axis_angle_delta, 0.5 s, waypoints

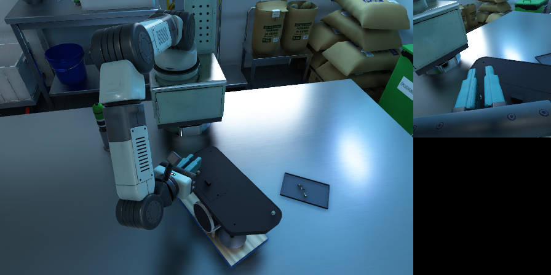R 387 -38 943, -73 62 -28, 64 77 3, 13. Camera 883 -114 1517, -70 16 -69, 20 98 2

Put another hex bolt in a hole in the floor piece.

position: 0.6 4.8 4.6; rotation: -0.11 -0.32 0.94 35.1
